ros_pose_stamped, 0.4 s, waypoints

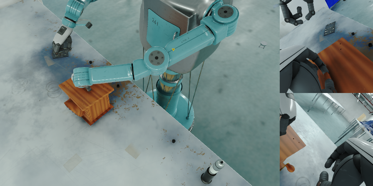R 515 -269 240, 18 4 -98, 97 18 18, 3, tips 18 34 107, 18 60 108, 6 43 74. L 532 -85 173, -15 2 -99, -5 100 2, 5, tips 18 -32 107, 19 -60 109, 6 -45 63. Base. Camera 802 579 1042, -40 -44 -80, -74 67 1
right_pose: {position: {x: 0.5153, y: -0.2688, z: 0.2404}, orientation: {x: 0.636, y: 0.767, z: 0.072, w: 0.059}}
right_gripper: {position: 0.0029}
right_thumb: {thumb_x: 0.0178, thumb_y: 0.0340, thumb_z: 0.1066}
right_index: {index_x: 0.0184, index_y: 0.0604, index_z: 0.1079}
right_middle: {middle_x: 0.0061, middle_y: 0.0435, middle_z: 0.0744}
left_pose: {position: {x: 0.5317, y: -0.0852, z: 0.1727}, orientation: {x: 0.024, y: -0.997, z: -0.010, w: 0.075}}
left_gripper: {position: 0.0053}
left_thumb: {thumb_x: 0.0183, thumb_y: -0.0321, thumb_z: 0.1068}
left_index: {index_x: 0.0194, index_y: -0.0600, index_z: 0.1088}
left_middle: {middle_x: 0.0064, middle_y: -0.0448, middle_z: 0.0627}
base: {forward: 0.0000, left: 0.0000, turn_left: 0.000}

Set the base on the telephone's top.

right_pose: {position: {x: 0.5148, y: -0.2690, z: 0.2404}, orientation: {x: 0.635, y: 0.767, z: 0.072, w: 0.059}}
right_gripper: {position: 0.0026}
right_thumb: {thumb_x: 0.0175, thumb_y: 0.0343, thumb_z: 0.1066}
right_index: {index_x: 0.0181, index_y: 0.0600, index_z: 0.1077}
right_middle: {middle_x: 0.0060, middle_y: 0.0435, middle_z: 0.0745}
left_pose: {position: {x: 0.5307, y: -0.0844, z: 0.1721}, orientation: {x: 0.042, y: -0.996, z: -0.006, w: 0.084}}
left_gripper: {position: 0.0000}
left_thumb: {thumb_x: 0.0187, thumb_y: -0.0430, thumb_z: 0.1000}
left_index: {index_x: 0.0203, index_y: -0.0479, index_z: 0.1015}
left_middle: {middle_x: 0.0064, middle_y: -0.0441, middle_z: 0.0633}
